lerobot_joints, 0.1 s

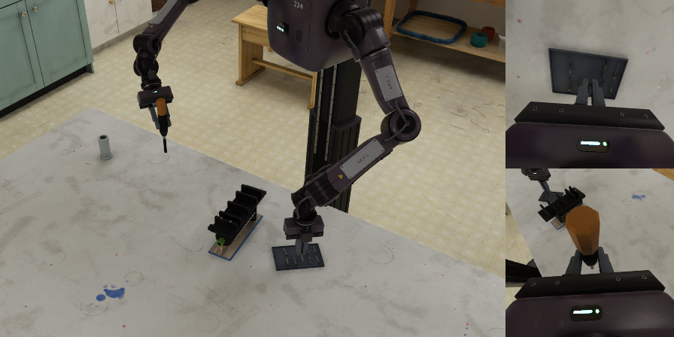R joints 50 69 -76 93 -38 26 38, 486 -219 239, 19 74 -65, 97 -25 0, 28. L joints 3 47 -25 80 -61 -38 142, 373 355 34, 1 -2 -100, -87 49 -2, 6. Torso joints 889. Base. Camera 1302 1258 1332, -50 -62 -61, -78 62 1
{"right_j1.pos": 50.2, "right_j2.pos": 68.8, "right_j3.pos": -75.8, "right_j4.pos": 93.3, "right_j5.pos": -38.4, "right_j6.pos": 26.3, "right_j7.pos": 37.5, "right_grip.pos": 25, "left_j1.pos": 3.4, "left_j2.pos": 46.7, "left_j3.pos": -25.0, "left_j4.pos": 80.4, "left_j5.pos": -61.4, "left_j6.pos": -38.2, "left_j7.pos": 142.0, "left_grip.pos": 6, "t1.pos": 888.7, "forward.pos": 0.0, "left.pos": 0.0, "turn_left.pos": 0.0}

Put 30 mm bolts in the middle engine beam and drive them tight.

{"right_j1.pos": 50.2, "right_j2.pos": 68.9, "right_j3.pos": -75.8, "right_j4.pos": 93.4, "right_j5.pos": -38.4, "right_j6.pos": 26.4, "right_j7.pos": 37.6, "right_grip.pos": 0, "left_j1.pos": 0.2, "left_j2.pos": 46.6, "left_j3.pos": -18.2, "left_j4.pos": 83.2, "left_j5.pos": -62.7, "left_j6.pos": -29.8, "left_j7.pos": 147.2, "left_grip.pos": 3, "t1.pos": 888.7, "forward.pos": 0.0, "left.pos": 0.1, "turn_left.pos": 0.0}
